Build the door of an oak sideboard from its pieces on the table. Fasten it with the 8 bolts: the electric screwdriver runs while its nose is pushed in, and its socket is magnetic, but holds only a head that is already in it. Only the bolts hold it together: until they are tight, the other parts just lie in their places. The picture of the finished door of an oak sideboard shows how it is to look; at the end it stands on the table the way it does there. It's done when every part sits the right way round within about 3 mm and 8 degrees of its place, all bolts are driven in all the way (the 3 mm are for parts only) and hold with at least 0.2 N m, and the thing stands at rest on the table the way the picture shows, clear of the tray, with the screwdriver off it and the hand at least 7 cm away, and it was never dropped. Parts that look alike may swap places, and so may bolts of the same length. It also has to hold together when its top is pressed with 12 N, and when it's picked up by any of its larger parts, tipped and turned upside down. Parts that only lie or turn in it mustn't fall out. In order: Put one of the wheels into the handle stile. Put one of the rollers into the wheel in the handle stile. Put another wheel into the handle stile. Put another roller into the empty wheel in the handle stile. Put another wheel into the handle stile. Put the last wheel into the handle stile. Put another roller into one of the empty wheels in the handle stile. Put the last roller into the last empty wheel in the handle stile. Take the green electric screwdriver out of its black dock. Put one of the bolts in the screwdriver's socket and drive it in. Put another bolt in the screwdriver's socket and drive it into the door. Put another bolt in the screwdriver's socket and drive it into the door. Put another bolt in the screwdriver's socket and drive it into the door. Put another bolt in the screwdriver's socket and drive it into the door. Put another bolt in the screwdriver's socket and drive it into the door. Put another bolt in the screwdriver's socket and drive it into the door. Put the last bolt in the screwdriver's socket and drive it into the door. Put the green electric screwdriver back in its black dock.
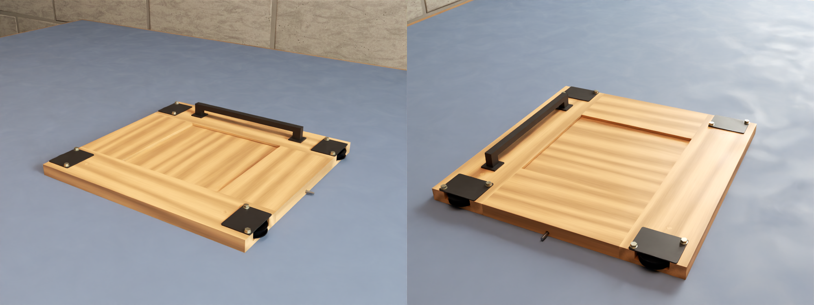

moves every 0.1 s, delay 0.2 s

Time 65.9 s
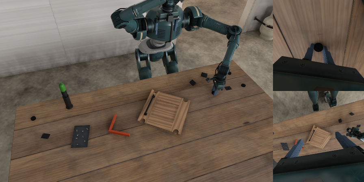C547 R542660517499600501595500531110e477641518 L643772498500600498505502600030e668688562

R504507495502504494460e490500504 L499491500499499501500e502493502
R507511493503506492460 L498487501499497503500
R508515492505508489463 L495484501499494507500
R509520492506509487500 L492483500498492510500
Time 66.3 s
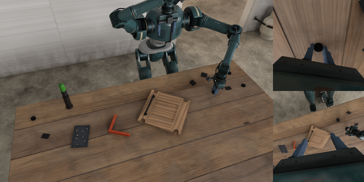C547 R543662516506600503596494527074e475642518 L642769498499600497504503600030e669687562

R509522491506509487500e481519497 L490483500498490511500
R509523491506509487500 L488484501498489512500
R509524492507509487500 L486486501498488514500
R509525493508509487500 L486488501499488514500
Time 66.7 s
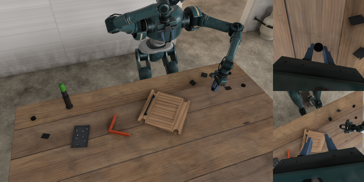C547 R547672512525596510596474512042e468649516 L639762498485599493489506599030e672685567

R509526492509509487500 L484489501500489514500
R509525490509509487500 L483489501500489514500
R509526490509509487500 L483489501500489515500
R509527491509508487500 L484489501501489515500
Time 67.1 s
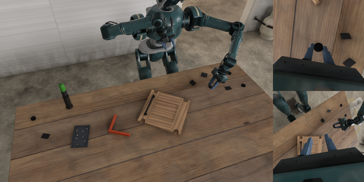C547 R551684509545588517589455494042e460659515 L632757499467593487471503596030e675686572

R509527492510508488500 L483489501502490515500
R508525493510507488500 L483489502502490515500
R508524493511507488500 L483489502502490515500
R508525493511507488500 L482491502503491515500
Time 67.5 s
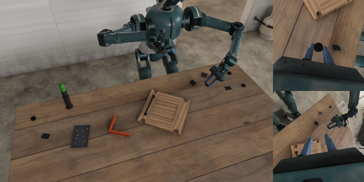C547 R555696505563575522578442476042e454671516 L624752499449584482456493590030e677689576

R508525493511506488500 L482491500504491515500
R508526494512506488500 L483491500504491515500
R510526494512506489500 L483491501504492516500
R511526493512505489500 L482492501504493516500e501508504
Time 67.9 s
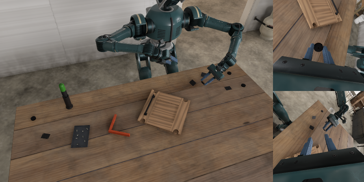C547 R559707503578557527563434458042e449681517 L616748500434572477447477582030e679692579

R512526493513504489500 L481492500505493516500
R512526493513504489500 L481492500506493516500
R513526494513504488500 L482491500506494516500
R514525494513503488500 L483491500505494516500
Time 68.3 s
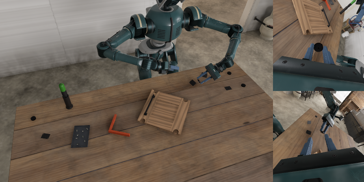C547 R564719500588538530548435441042e450692517 L607744500421556474446458573030e679696581

R515523495513502489500e514529497 L482492501506495516500
R516520496513502489500 L482493502507496517500
R515518498512502490500 L482493501506496517500
R512515499511501492500 L482493500506496516500
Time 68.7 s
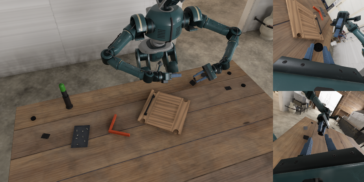C547 R571729498594516531534441427042e454705516 L599740501412538471453439564030e679702582

R509510500508501494500 L481493499507497516500
R507507500505501496500 L481494499507498517500
R504503500502500498500 L483495498506499515500
L485496498506499512500
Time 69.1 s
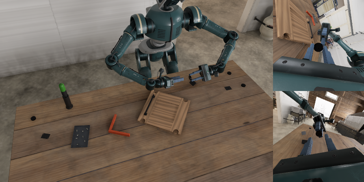C547 R576735498595500531527449418042e460717516 L590737501406518470467423555030e676709582

L489497498504499509500
L493499499502499506500
L497500499501500504500
L499500500
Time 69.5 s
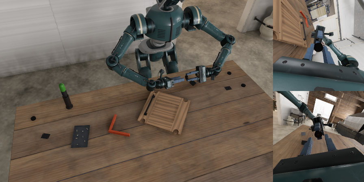C547 R577735498595499531526450418042e462718516 L584735500405504469480415548030e673717580

hold
hold
hold
hold
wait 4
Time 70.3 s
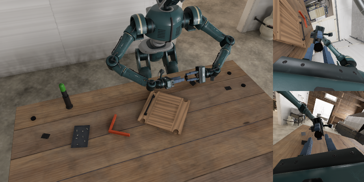C547 R577735498595499531526450418042e462718516 L583735500405502469482414548030e672718580

R501500501
R504500502
R508500503
R512501504
R513500504
R512500503
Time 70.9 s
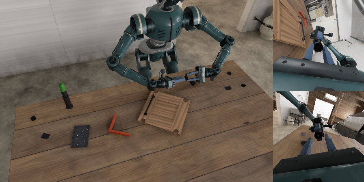C547 R579735499595499531526450418042e463719516 L583735500405502469482414548030e672718580

R508500502
R505500501
hold
hold
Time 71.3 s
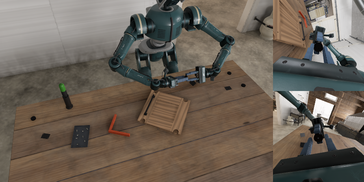C547 R583736500595499531527450418042e466720514 L583735500405502469482414548030e672718580

R500500500500500500486
hold
hold
hold
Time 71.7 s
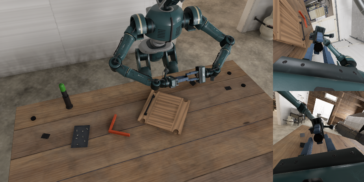C547 R584736500595499531527450418035e466720514 L583735500405502469482414548030e672718580

R500500500500500500496
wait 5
L500500500500500500515
L500500500500500500512
hold
hold
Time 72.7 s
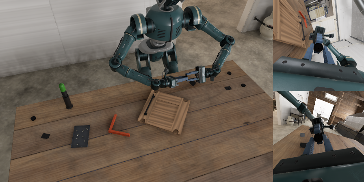C547 R584736500595499531527450418030e466720514 L583735500405502469482414548036e672718580

L501500500
L505500501
L510500503
L516500505
L520500506
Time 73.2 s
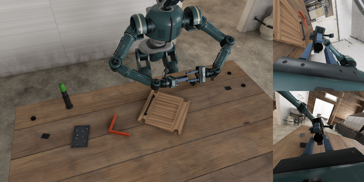C547 R584736500595499531527450418030e466720514 L584735500405502469482414548042e672718580

L517500505
L510500504
L504500502
hold
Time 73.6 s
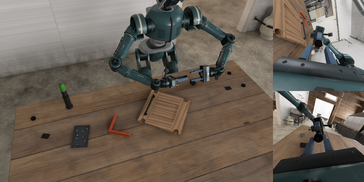C547 R584736500595499531527450418030e466720514 L592735502405502469482414548042e675717585

hold
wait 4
R499500500
R497499499500500502500
R495499499499500504500
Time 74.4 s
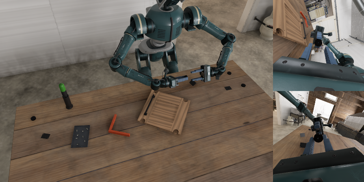C547 R584736500595499531527450418030e466720514 L593735503405502469482414548042e675717586

R492499499498500507500
R488500500498500510500
R483501499498500514500e485468495
R479503499497500516500 Le501497498
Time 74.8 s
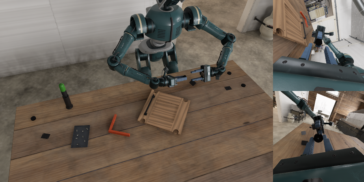C547 R580735499595510531532451419030e463714513 L593735503405502469482414548042e675717586

R478504499496500517500
R477506500497500517500
R478508499497501517500
R480509499496501517500
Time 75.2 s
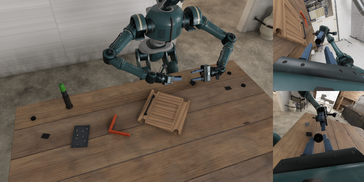C547 R572737499590532530542455421030e458702513 L593735503405502469482414548042e676716585

R480510499496501518500
R479511499496501518500
R479512499497501517500
R479512499497501517500
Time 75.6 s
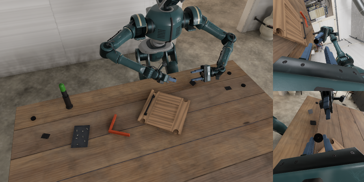C547 R562741499579556526551463422030e454690513 L593735503405502469482414548042e676716585

R480512499496501517500
R481512500496501517500e504479499
R481512499496501517500
R481512499496501517500
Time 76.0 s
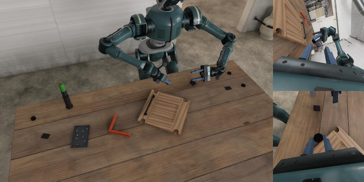C547 R553746498562575521558473423030e454682514 L593735503405502469482414548042e676716585

R481512499496501517500
R481512499495502517500
R483512499495502517500
R483514499495502517500e511497494
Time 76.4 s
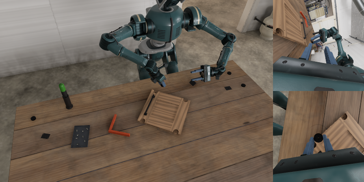C547 R544751498541590514562484423030e457675513 L593735503405502469482414548042e676716585

R483515500496502516500e510504493
R484516500496502516500e511505492
R487515499495501514500
R489513500496501512500 L500501500
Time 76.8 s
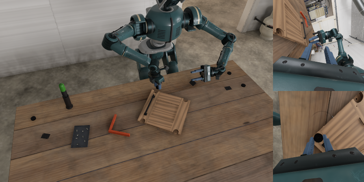C547 R536758498515599506562495422030e463673509 L593735503405502469482414548042e676716585

R492508500498501509500
R496505500499501505500e505504496
R499503501499500502500
hold
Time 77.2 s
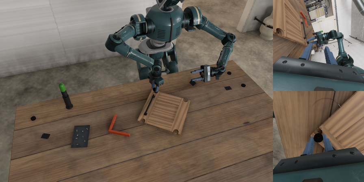C547 R533761497501600502561500421030e467673507 L593736503405502469482414548042e676716585

R500500500
hold
hold
hold
hold
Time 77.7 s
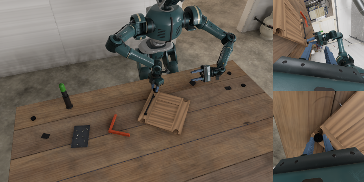C547 R532762498501600501562500421030e467674507 L593736503405502469482414548042e675716585

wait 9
R501500501
R502502503
R504504505
R506506508
R507507509
R506508508
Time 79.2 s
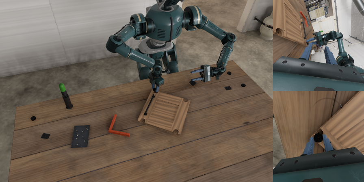C547 R533763499501600501562500421030e468674506 L593736503405502469482414548042e675716585

R505508505
R502507501
R499505498
R498503496
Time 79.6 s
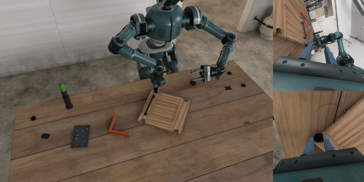C547 R536766502500600501562500421030e471676505 L593736503405502469482414548042e675716585

R498502494
R498501493
R497501494
R497501496
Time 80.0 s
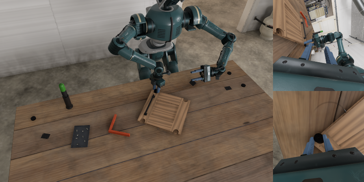C547 R535768500501600501562500421030e471677504 L593736503405502469482414548042e675716585

R498501497
hold
hold
hold
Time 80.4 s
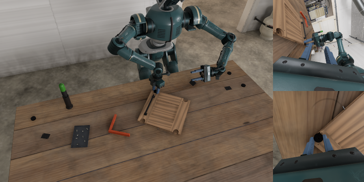C547 R535768499501600501562500421030e470677505 L593736503405502469482414548042e675716585

hold
hold
R500501499500500500514
R500501499500500500508
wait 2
